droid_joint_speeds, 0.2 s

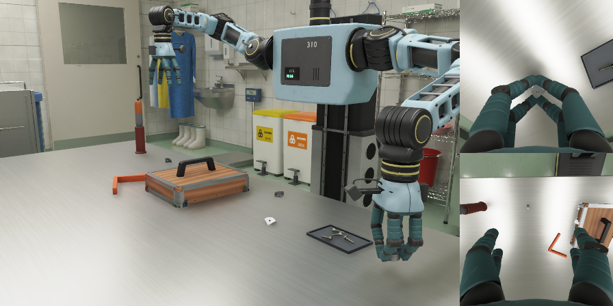R joints 25 114 -16 113 -66 92 105, 352 -435 307, 0 0 -100, 0 100 0, 112, tips 19 -66 131, 19 66 131, -19 66 131, -19 -66 131. L joints 65 75 -83 79 -93 71 -121, 450 503 43, 0 1 -100, -58 -81 -1, 0, tips 19 4 130, 19 -6 131, -19 -5 131, -19 6 131. Torso joints 673. Base. Camera 1079 830 366, -61 -76 -22, -78 63 -1

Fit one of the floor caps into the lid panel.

[0.00, 0.00, 0.00, 0.00, 0.00, 0.00, 0.00, 0.00, 0.000, 0.000, 0.000, 0.000, 0.000, 0.000, 0.000, 0.000, 0.000, 0.000, 0.000, 0.000, 0.04, 0.16, 0.03, 0.54, -0.11, 0.10, 0.67, 1.00, 0.000, 0.000, 0.000, 0.000, 0.000, 0.000, 0.000, 0.000, 0.000, 0.000, 0.000, 0.000, 0.000, 0.000, 0.000, 0.00]
